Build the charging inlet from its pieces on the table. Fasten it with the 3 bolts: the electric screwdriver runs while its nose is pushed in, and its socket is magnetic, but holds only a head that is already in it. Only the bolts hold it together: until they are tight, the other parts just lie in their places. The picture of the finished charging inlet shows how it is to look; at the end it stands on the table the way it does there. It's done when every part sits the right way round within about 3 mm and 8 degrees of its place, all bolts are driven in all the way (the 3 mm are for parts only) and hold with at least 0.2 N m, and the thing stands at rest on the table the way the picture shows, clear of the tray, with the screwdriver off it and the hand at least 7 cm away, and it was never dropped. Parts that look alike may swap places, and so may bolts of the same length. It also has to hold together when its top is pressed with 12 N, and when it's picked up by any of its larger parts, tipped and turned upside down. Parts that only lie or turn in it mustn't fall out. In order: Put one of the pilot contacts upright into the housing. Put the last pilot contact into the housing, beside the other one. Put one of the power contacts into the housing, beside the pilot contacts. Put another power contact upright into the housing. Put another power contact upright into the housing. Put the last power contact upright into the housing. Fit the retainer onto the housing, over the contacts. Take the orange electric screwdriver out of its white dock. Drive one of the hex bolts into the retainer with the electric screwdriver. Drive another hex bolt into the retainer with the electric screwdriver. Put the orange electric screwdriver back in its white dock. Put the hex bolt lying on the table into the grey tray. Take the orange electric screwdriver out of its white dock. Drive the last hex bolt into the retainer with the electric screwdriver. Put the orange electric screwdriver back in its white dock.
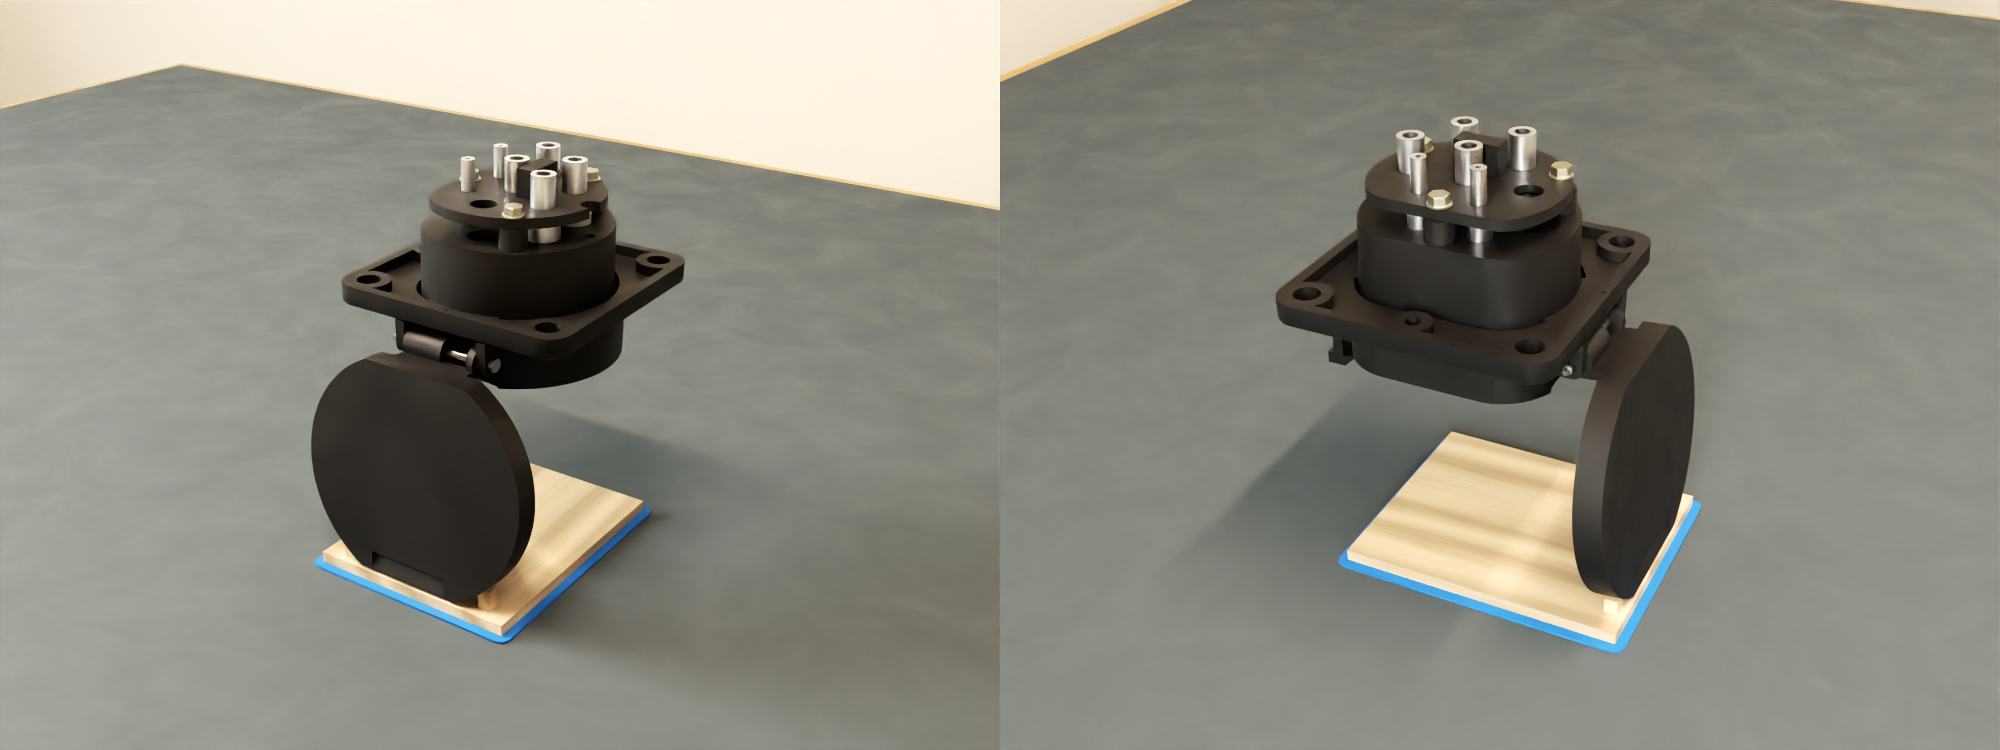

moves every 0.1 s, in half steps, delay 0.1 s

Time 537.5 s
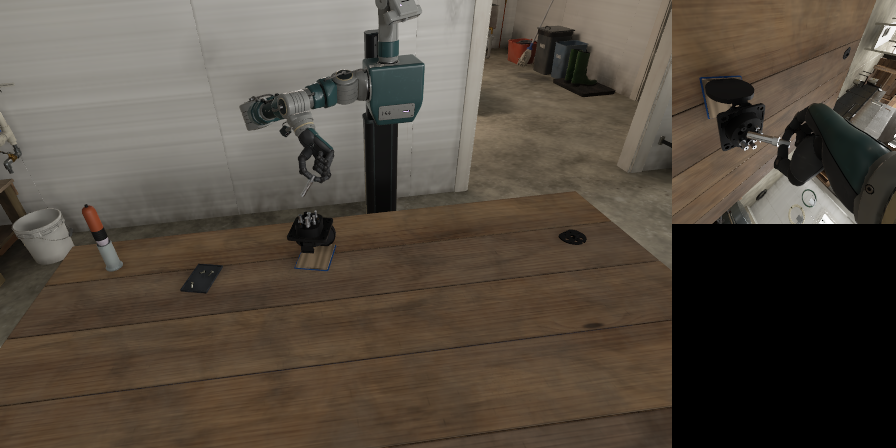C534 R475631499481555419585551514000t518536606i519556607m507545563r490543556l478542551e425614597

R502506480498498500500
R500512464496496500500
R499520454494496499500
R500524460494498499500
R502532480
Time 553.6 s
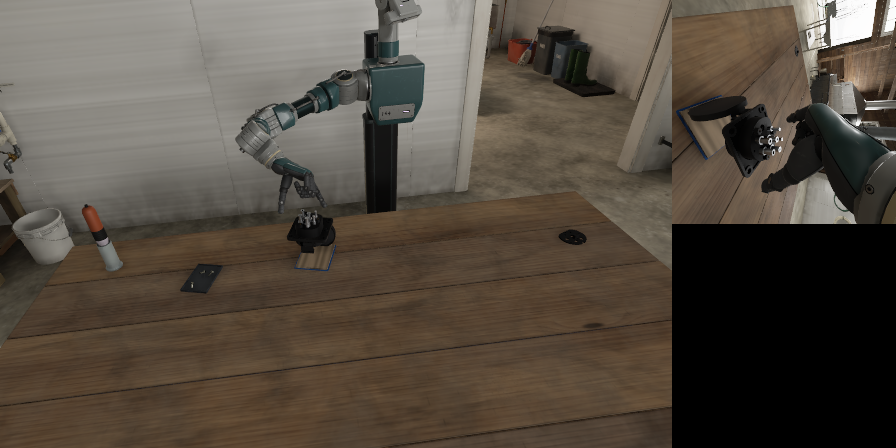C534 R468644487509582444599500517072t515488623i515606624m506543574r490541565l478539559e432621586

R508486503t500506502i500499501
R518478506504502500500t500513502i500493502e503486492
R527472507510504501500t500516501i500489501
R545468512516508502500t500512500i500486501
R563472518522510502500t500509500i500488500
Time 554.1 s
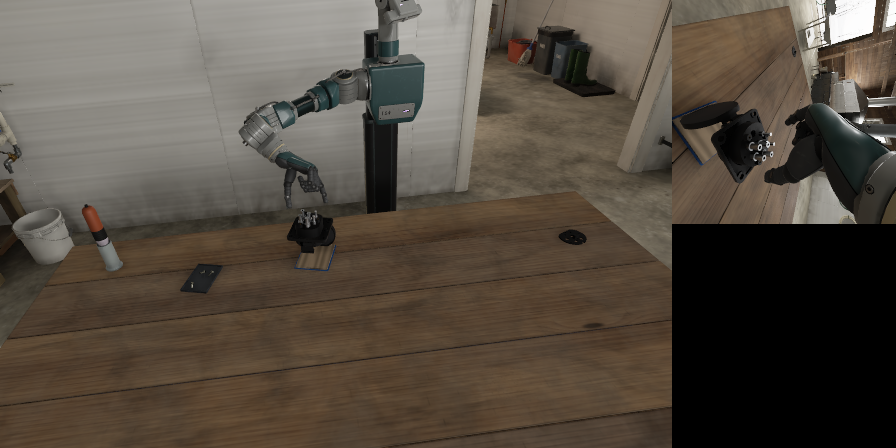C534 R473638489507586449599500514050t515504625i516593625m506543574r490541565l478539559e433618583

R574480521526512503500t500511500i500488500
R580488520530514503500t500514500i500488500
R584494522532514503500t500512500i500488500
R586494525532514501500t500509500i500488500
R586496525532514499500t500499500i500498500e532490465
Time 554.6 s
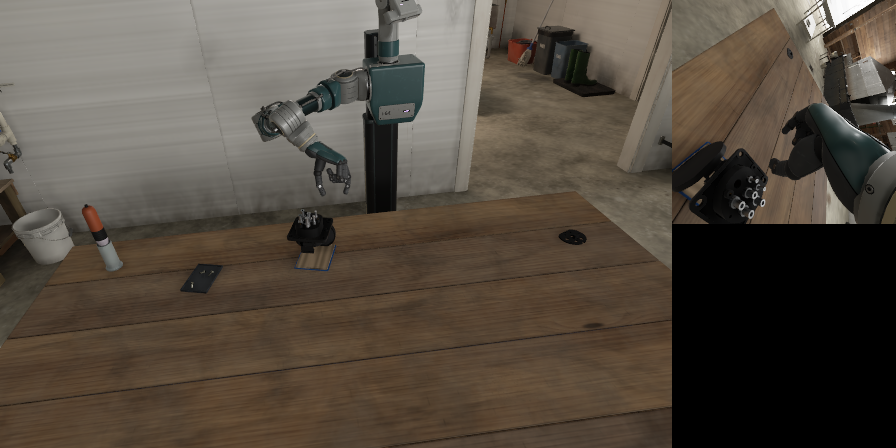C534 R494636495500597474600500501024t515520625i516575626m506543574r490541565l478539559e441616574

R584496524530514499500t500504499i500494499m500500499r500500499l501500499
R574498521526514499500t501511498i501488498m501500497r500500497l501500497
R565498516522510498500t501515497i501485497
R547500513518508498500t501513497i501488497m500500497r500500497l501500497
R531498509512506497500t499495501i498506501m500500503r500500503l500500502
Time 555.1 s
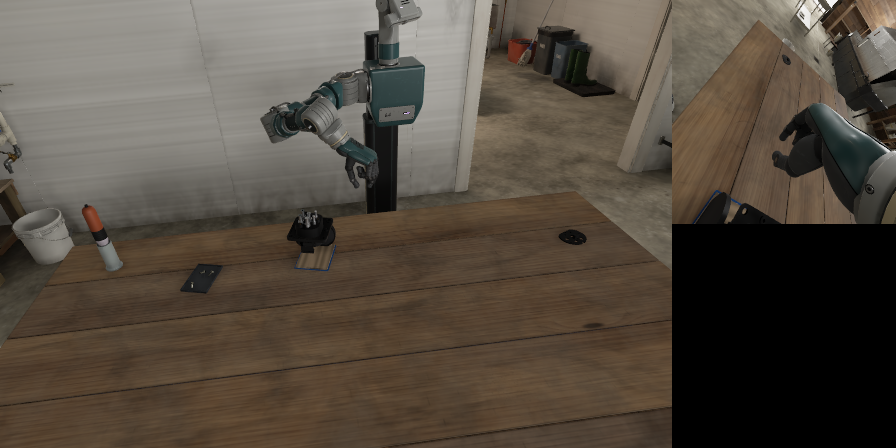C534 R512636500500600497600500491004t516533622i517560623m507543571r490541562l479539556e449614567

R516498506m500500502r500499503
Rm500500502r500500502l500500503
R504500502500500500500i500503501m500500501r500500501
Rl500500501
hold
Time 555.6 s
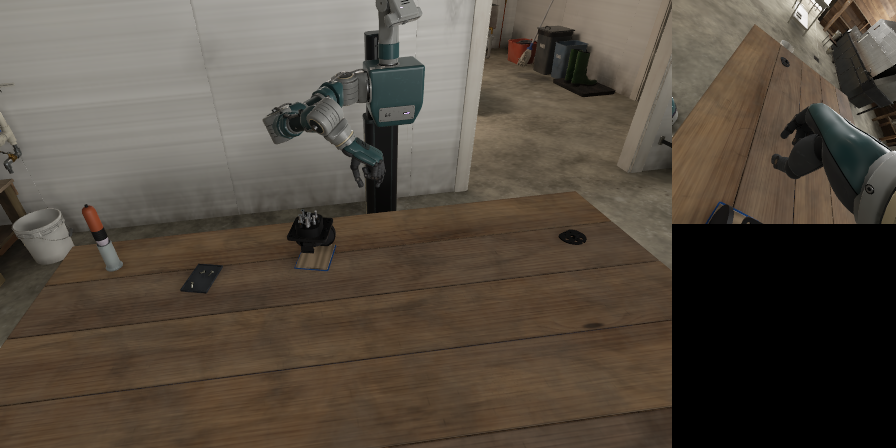C534 R514636501500600500599500489017t515524624i515569625m507543574r490540566l479539559e450614566

B501501501
B504504508
B509511520
B515519535
B520527547
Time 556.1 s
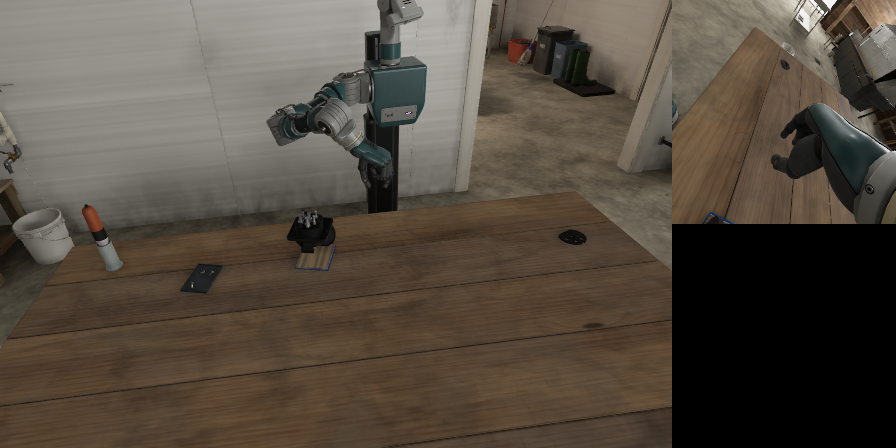C534 R525636497501600500600499495017t515524624i515569625m507543574r490540566l479539559e459614558

B524533558
B528538566
B530542572
B531544576
B531544577
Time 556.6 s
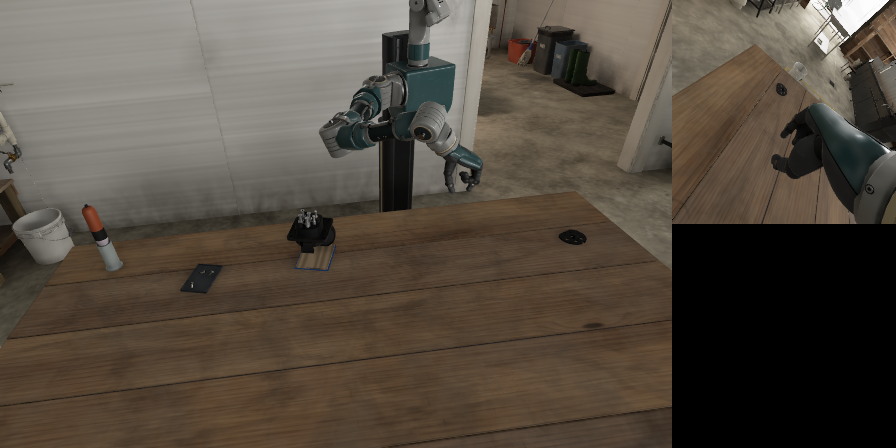C534 R587636487500600500598500519017t515524624i515569625m507543574r490540566l479539559e507614530

B531543576
B529541571
B526537565
B523531556
B519525545
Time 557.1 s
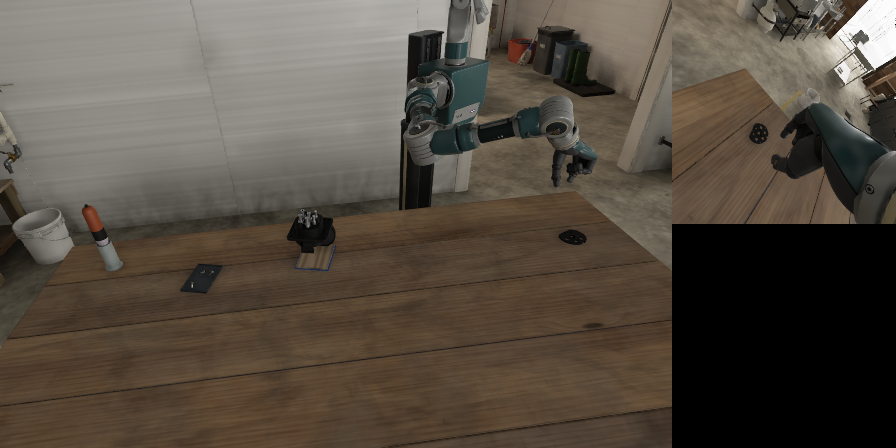C534 R650636493500600500590500543017t515524624i515570625m507543574r490540566l479539559e561614515

B514518532
B508510518
hold
hold
hold
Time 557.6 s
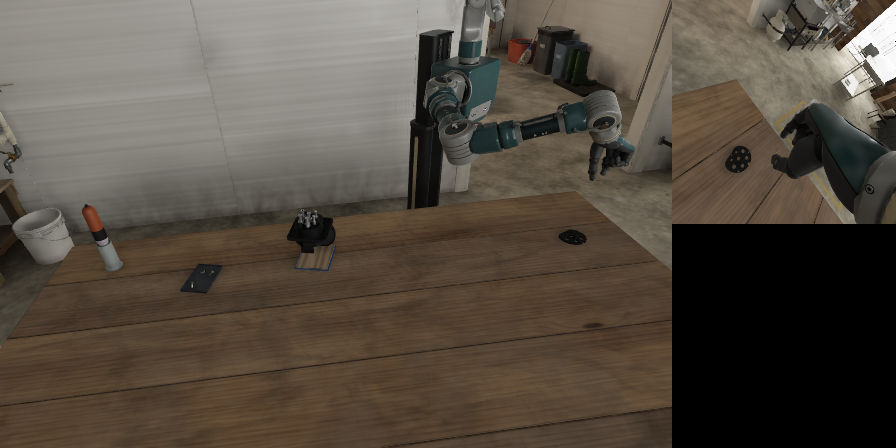C534 R665636497500600500587500549017t515524624i515570625m507543574r490540566l479539559e575614513

hold
hold
hold
hold
hold
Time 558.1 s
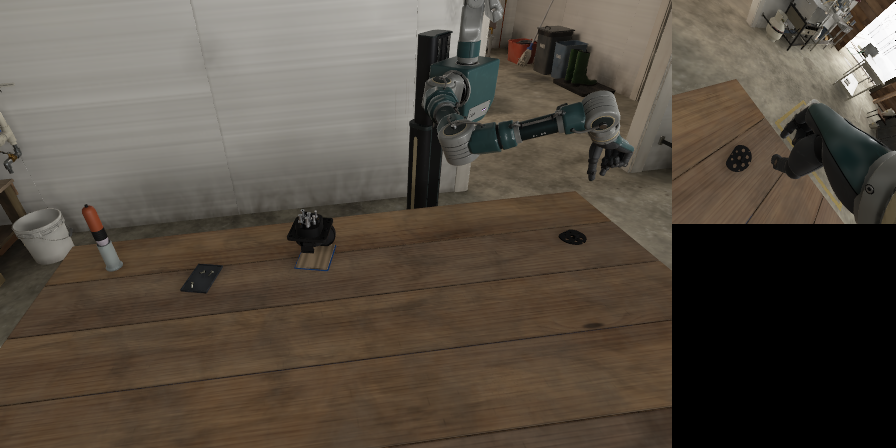C534 R665636497500600500587500549017t515524624i515570625m507543574r490540566l479539559e576614513

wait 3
R500508502
R498522502
R498548502
R496578502
R494598499
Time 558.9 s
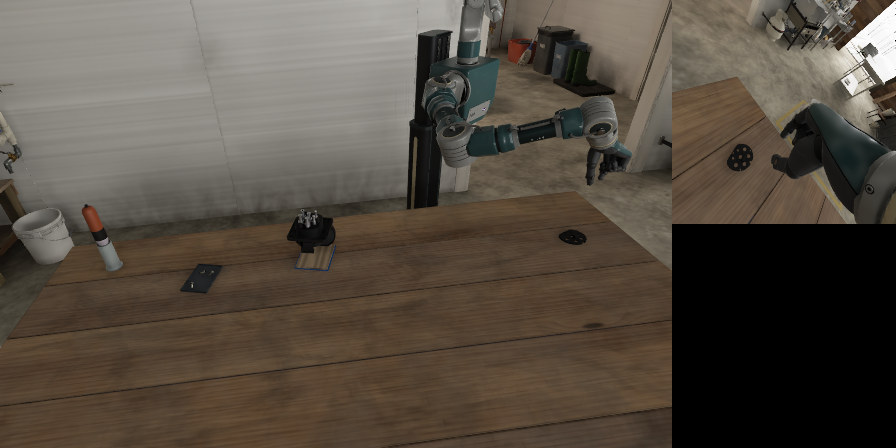C534 R665643497500600500587500549017t515524624i515570625m507543574r490540566l479539559e574619514

R494606497500502500500
R494600499e487536507
R496586504
R498562504
R500540504
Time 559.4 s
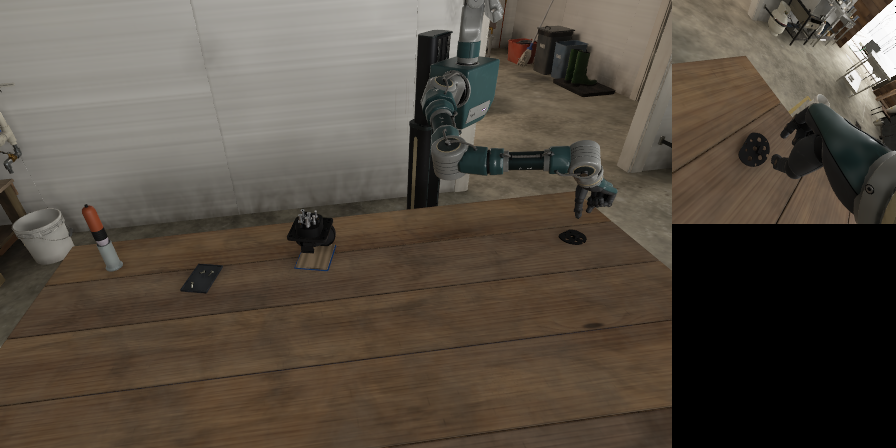C534 R664669496500600500588500548017t515524624i515570625m507543574r490540566l479539559e570628516

R502520502
hold
hold
hold
hold
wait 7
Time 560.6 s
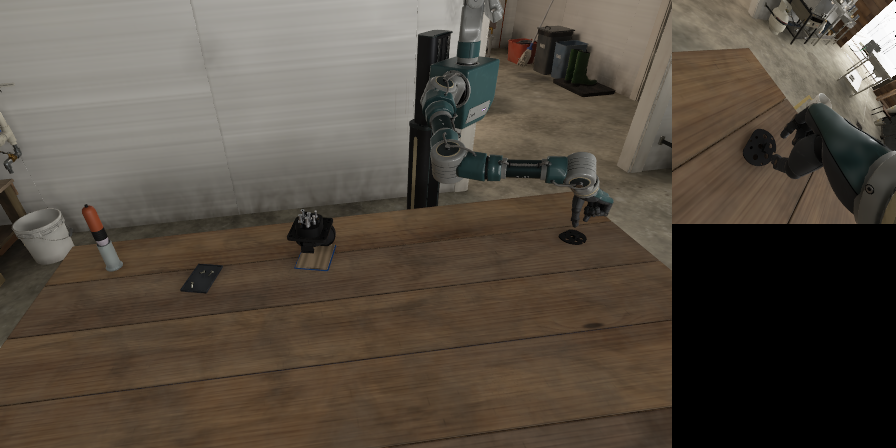C534 R664673496500600500588500548017t515524624i515570625m507543574r490540566l479539559e570630516

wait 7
R500504504
R500510504
R501520506
R503532506500500502500
R505538509
R503536506
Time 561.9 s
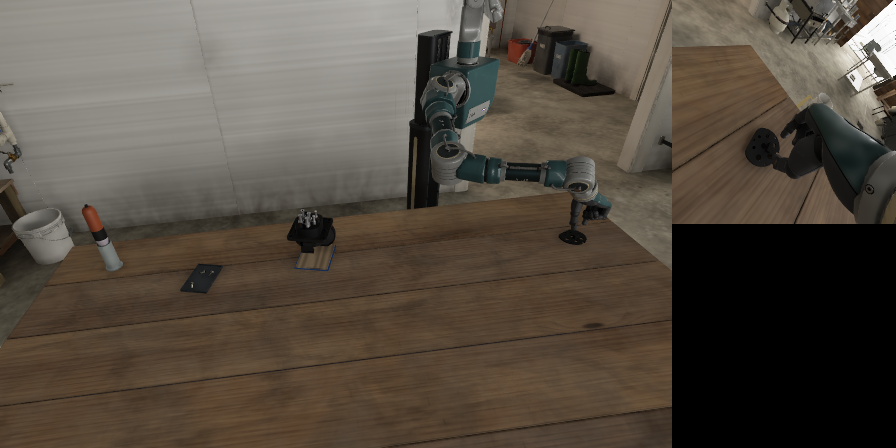C534 R664678497500600500588500548017t515524624i515570625m507543574r490540566l479539559e571632517

R501532506
R500524504
R500516504
R502510502
R502506502
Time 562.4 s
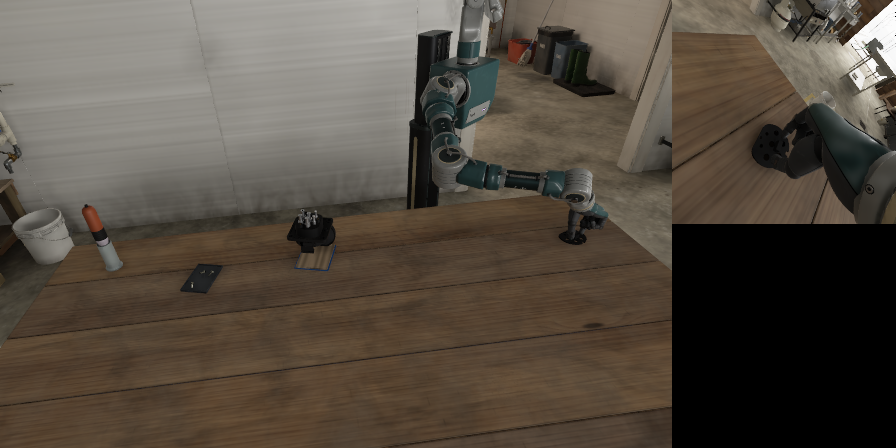C534 R664685497500600500588500548017t515524624i515570625m507543574r490540566l479539559e572635517

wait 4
Rt500503500i499497500
Rt501504500i500495500
Rt500504500
Rt500503500i500495500
Rt500501500i500497499
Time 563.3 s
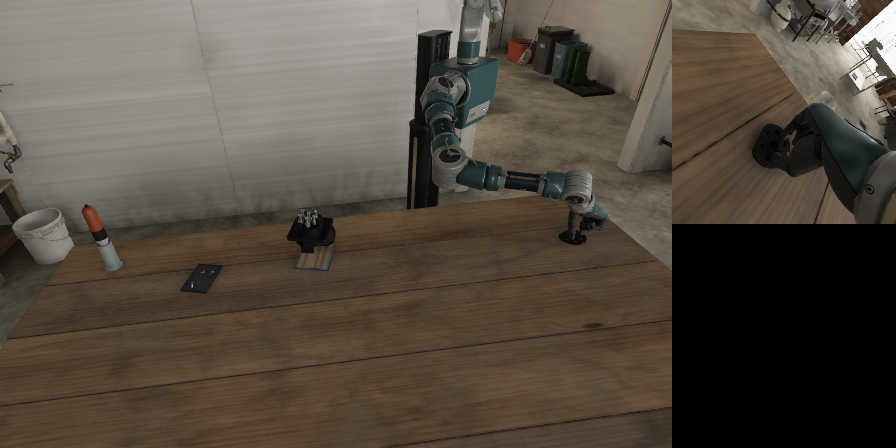C534 R665686497500600500588500548012t515528624i515566625m507543574r490540566l479539559e572635517

Rt501505499i501493498m500500499r500500499l500500499
Rt500506499i501493498m500500497r500500497l501500497
Rt500507499i501493499
Rt500506499i501494499m500500497r500500497
Rt500508498i501492498m500500497r500500497l500500497
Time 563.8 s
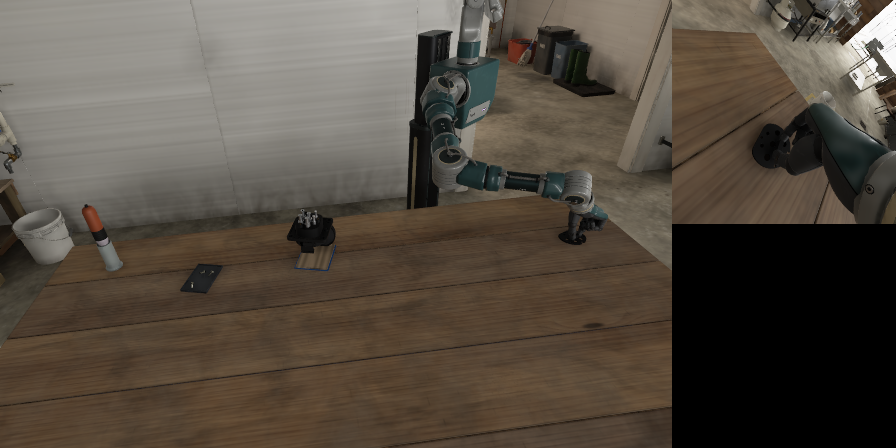C534 R665686497500600500588500548006t515531624i516561625m507543571r490540563l479539557e572635517

Rt501510497i502490497m500500497
Rm500500497r500500497
Rm500500497r500501497l500501498
Rm500500497
Rm500500497r500501498l500501498
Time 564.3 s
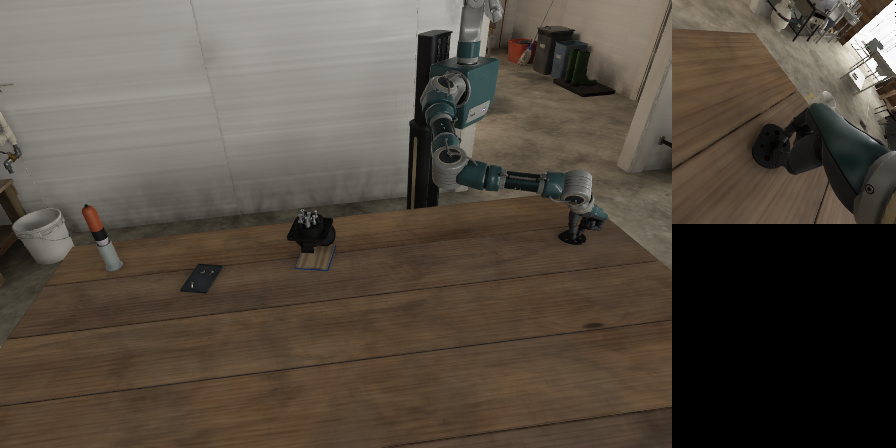C534 R665686497500600500588500548003t515533623i516559624m507543566r490541559l479539553e572635517

Rr500501498
Rm500501498l500501499
Rr500501499
Rm500501499r500501499l500501499
Rm500501499r500501499l500501499
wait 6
Rt502508498
hold
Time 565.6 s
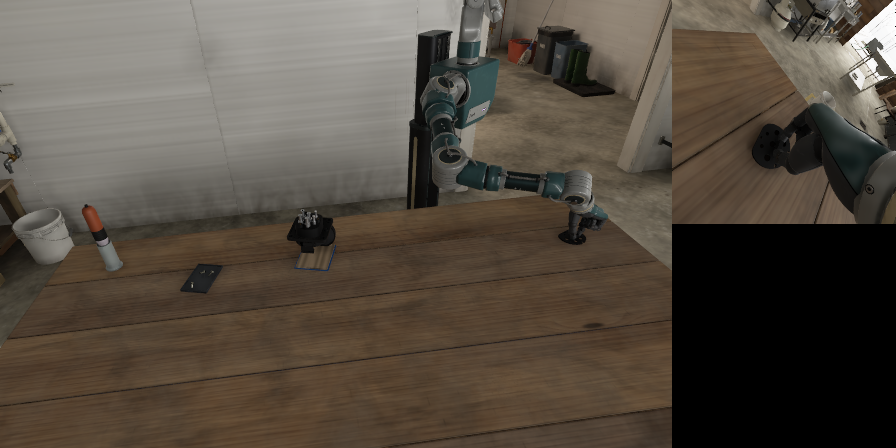C534 R665686497500600500588500548004t515533623i516559624m507545562r490543556l479542551e572635517

hold
Rt501509498
hold
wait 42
R500498502
R500494502
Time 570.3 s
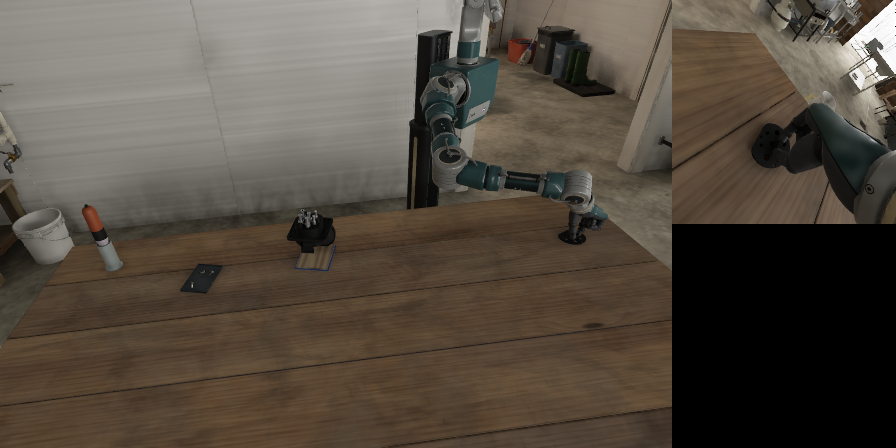C534 R665686497500600500588500548004t516533624i516559624m507545562r490543556l479542551e572635517

R500488502t501509497i501491497
R502480502
R502472502
R500464498500502500500i501492498e501480494
R499460490500508500500
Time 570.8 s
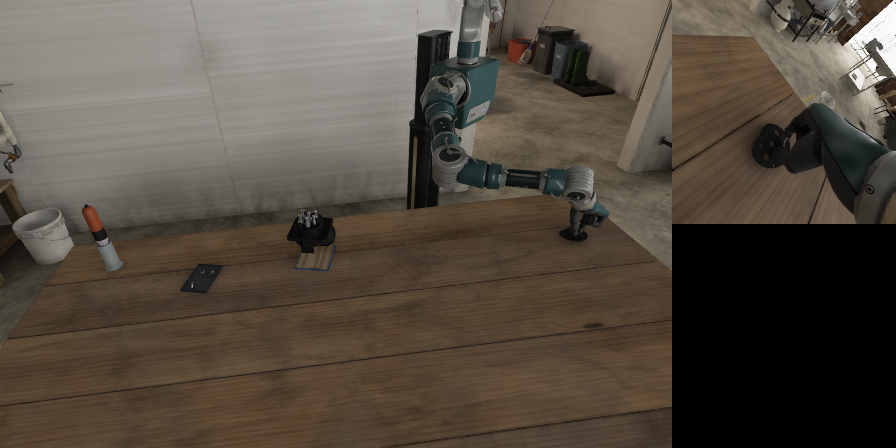C534 R665681497500600500588500548002t517535623i516558624m507545562r490543556l479542551e571632517

R496458480500514500500
R493460473500522500500t500508498i501491497
R491462465500530500500
R490464463500534500500
R488462463498536500500
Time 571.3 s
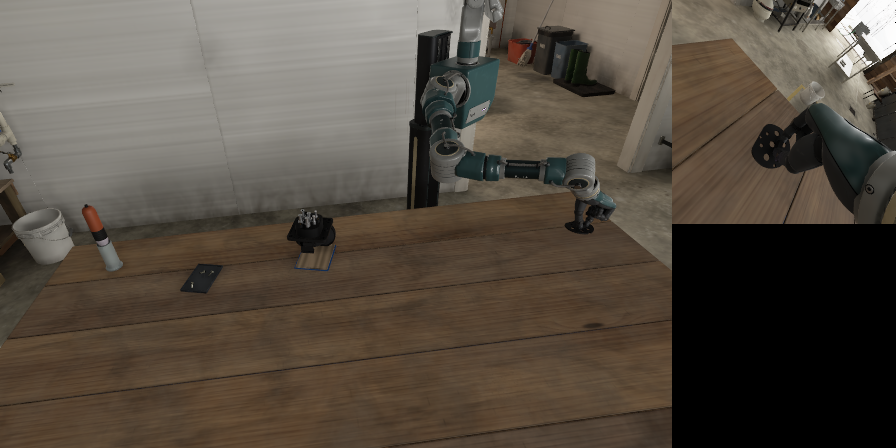C534 R663671490500600501595500530002t516535624i516557625m507545562r490543556l479542551e568628516

R487462465498538500500t501509497
R489460465500538500500
R489460465500538500500
R489462465498538500500
R488464463498538500500
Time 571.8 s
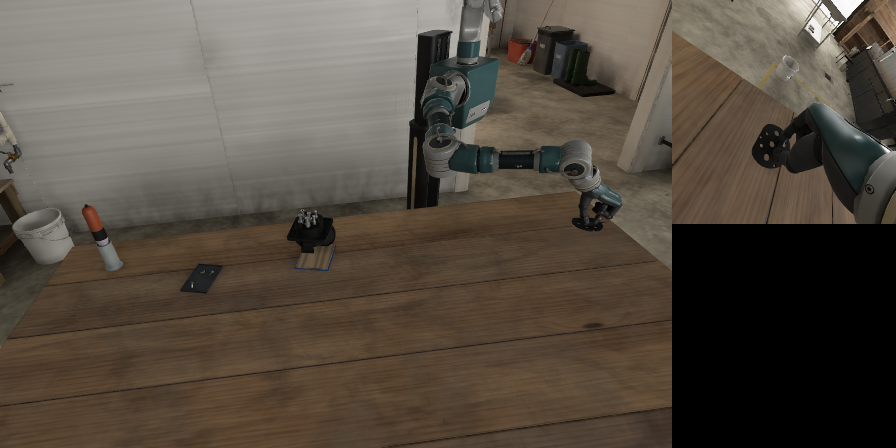C534 R660661479500600501600500496001t516535623i516558625m507545562r490543556l479542551e564623515

R486466462500538500500
R488468461500538500500e496478498
R488468461498538500500
R488466461498538500500t500508498i501490497
R488464463500538500500
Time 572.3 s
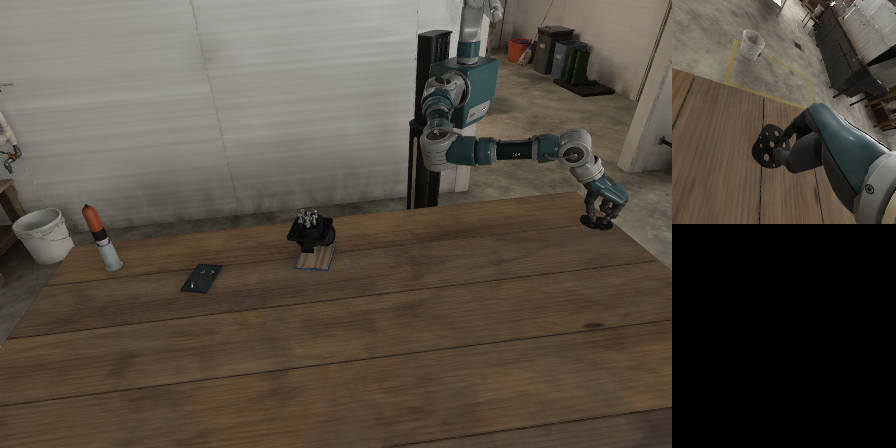C534 R657653468500600500592500462001t516535623i516558625m507545562r490543556l479542551e563618515

R490464463500538500500
R492464461498538500500t501509497
R490464461498538502500t501510497
R490464463500538502500
R490466463500538500500
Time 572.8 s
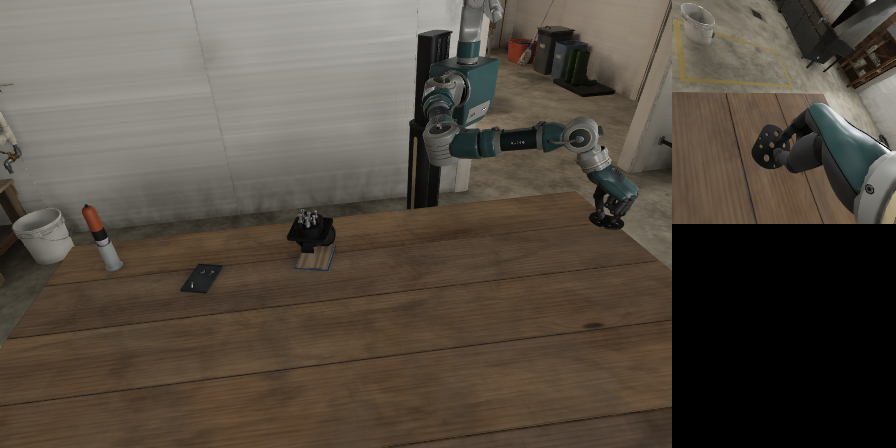C534 R654643457500600500573500432002t516535624i516557625m507545562r490543556l479542551e567613514

R489468465498538500500
R491468467498536500500
R491472471498532502500
R494476475500526502500t501509497
R496484483500518500500
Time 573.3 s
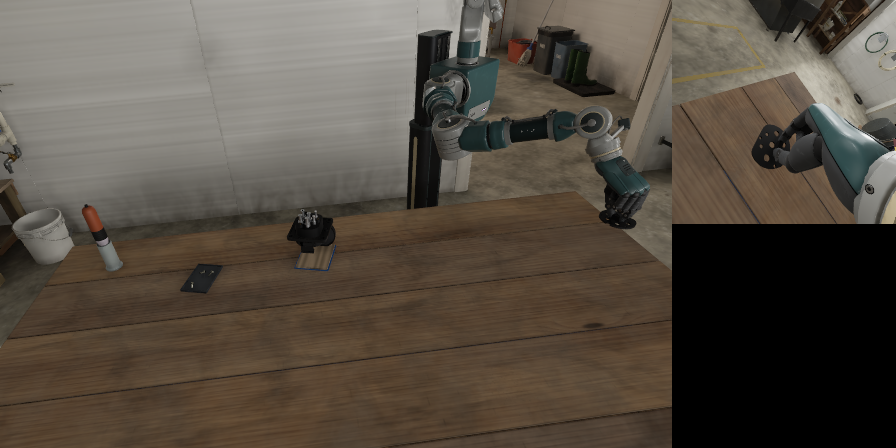C534 R652636448500600500548500412002t516535624i516557625m507545562r490543556l479542551e573609513

R499490492498510500500
hold
hold
R500498504
hold
hold
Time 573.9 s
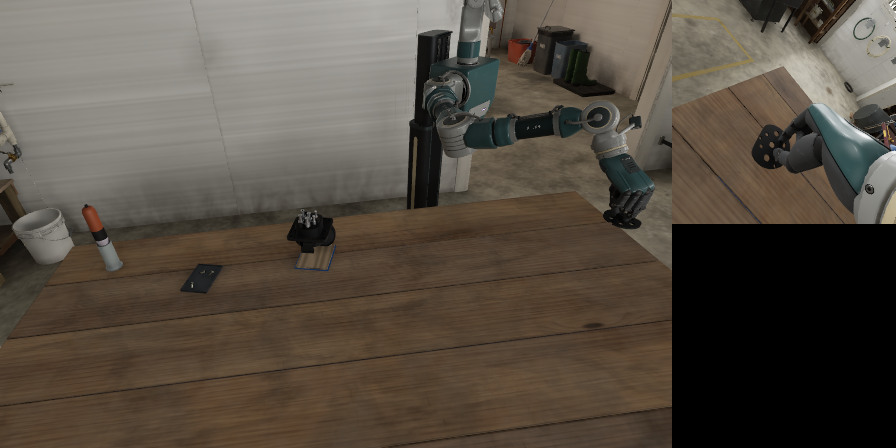C534 R651634445500600500542500409002t516535624i516557625m507545562r490543556l479542551e574609513

B497498496
B490493485
B480486471
B471480457
B463475446
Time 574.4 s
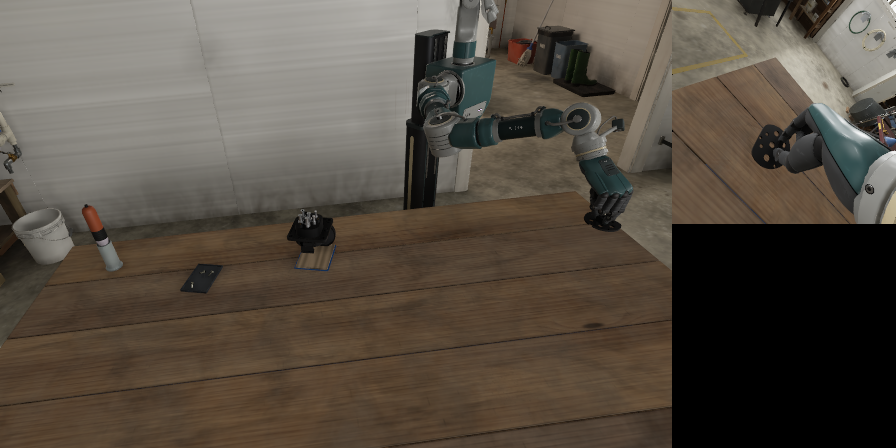C534 R629634444500600499535500407002t516535624i516557625m507545562r490543556l479542551e556609517

B456472437
B451469430
B448467425
B447466423
B447467424
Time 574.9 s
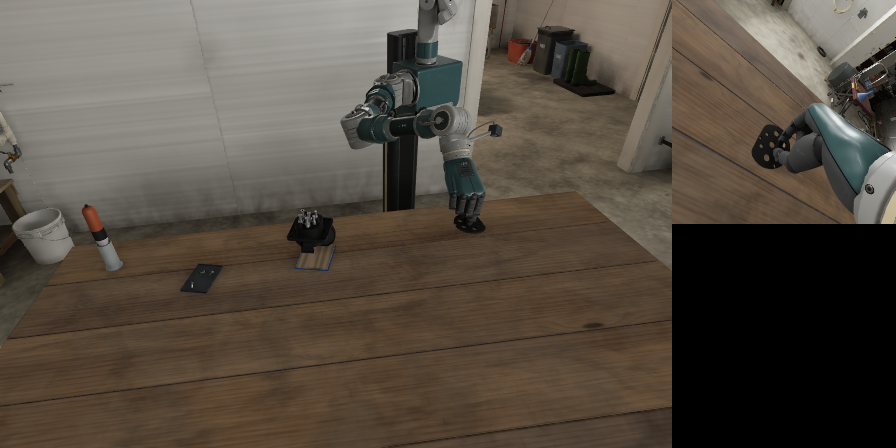C534 R549634453500600500510500401002t516535624i516557625m507545562r490543556l479542551e498609542

R504498502500500500500 B449468427
B453470432
B459474440
B467478451
B475483463
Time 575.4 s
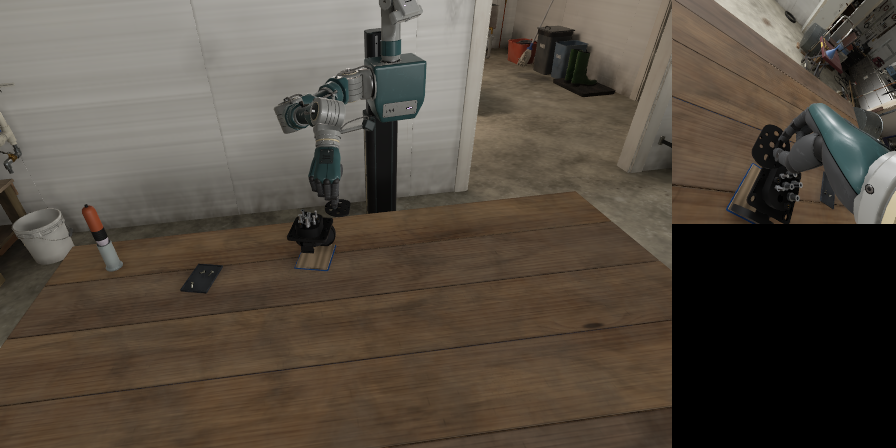C534 R480634480500600500486500401002t516535624i516557625m507545562r490543556l479542551e453609578

B484489476
B493495489
hold
hold
hold
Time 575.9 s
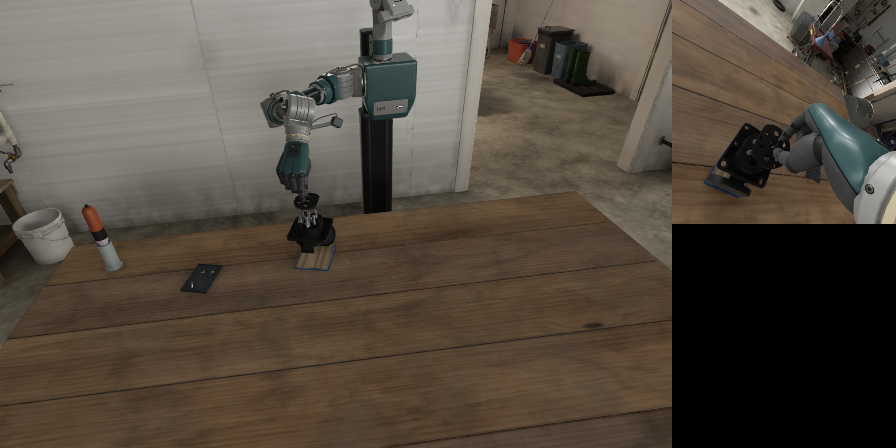C534 R470634485500600500482500402002t516535624i516557625m507545562r490543556l479542551e446609585

R497496508
hold
hold
hold
hold
Ri502490496
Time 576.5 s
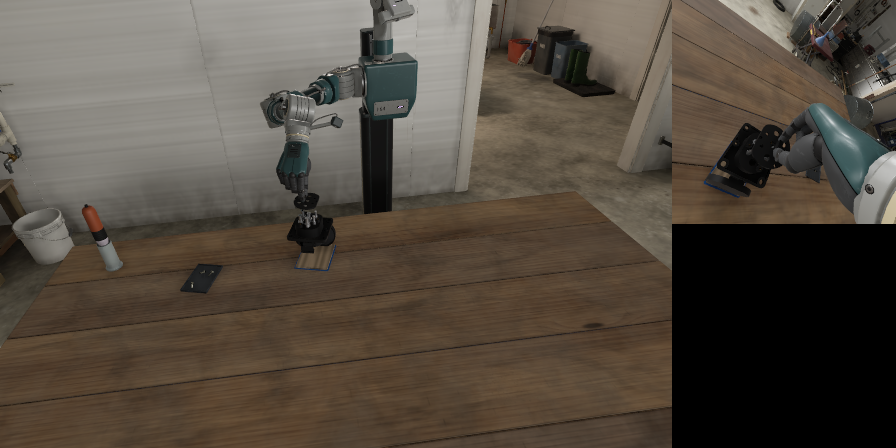C534 R469634486500600500482500402002t516535624i516557625m507545562r490543556l479542551e445609586

hold
hold
Ri501491497
hold
hold
